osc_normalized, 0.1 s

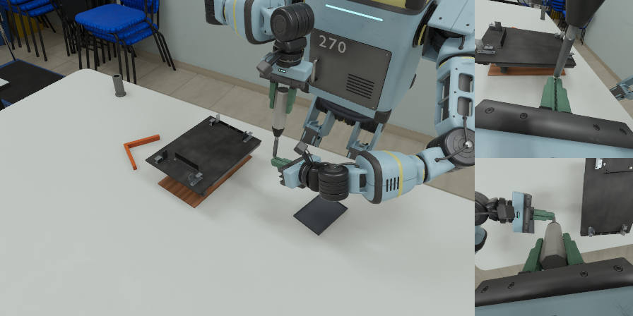R 461 1 346, 0 0 -100, 18 -98 0, 33. L 464 13 162, -23 -89 -38, -97 25 0, 2. Base. Camera 1107 371 826, -59 -46 -67, -63 77 3

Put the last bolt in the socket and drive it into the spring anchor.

[0.000, 0.000, 0.000, 0.000, 0.000, 0.000, 0.98, 0.000, 0.001, 0.005, 0.000, 0.000, 0.000, 1.00, 0.000, 0.000, 0.000]
